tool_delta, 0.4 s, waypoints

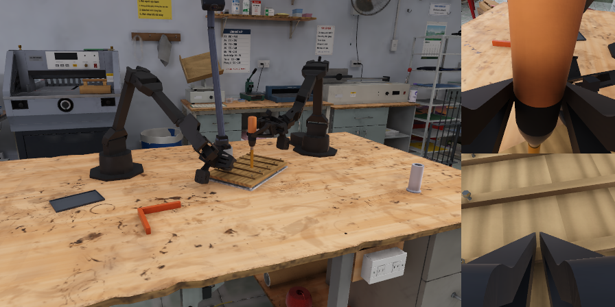R -1 427 1203, 49 65 58, 77 0 -64, 3. L 78 281 1154, -83 30 -47, -49 1 87, 30. Camera 1230, 0 29 96, 100 -1 0

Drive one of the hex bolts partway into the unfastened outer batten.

R500499499501498500500 L481499503495499500490
